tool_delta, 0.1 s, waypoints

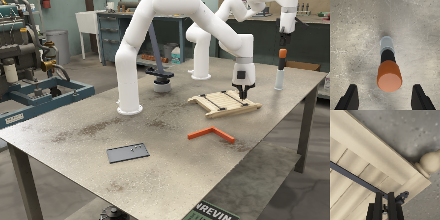R 361 519 1380, 0 99 -14, 87 -7 -48, 6. L 638 325 1650, 0 100 0, -64 0 -77, 62. Camera 596, -1 39 92, 100 3 0

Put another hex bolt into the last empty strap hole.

R502499503501500500494 L500500499501500500500
